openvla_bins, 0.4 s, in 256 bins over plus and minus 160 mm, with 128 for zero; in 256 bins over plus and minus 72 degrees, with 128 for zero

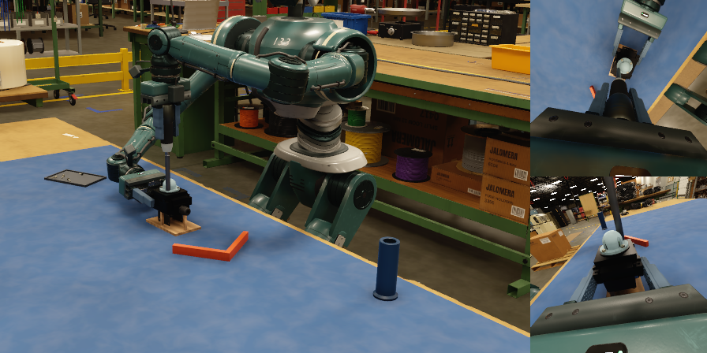R -245 53 1695, 66 36 -66, -74 18 -65, 72. L -225 -101 1605, -2 95 30, 67 -21 71, 34. Base. Camera 1377, 2 -95 -30

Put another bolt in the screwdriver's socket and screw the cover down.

128 128 128 128 128 128 143 129 106 122 128 128 128 0 128 128 128
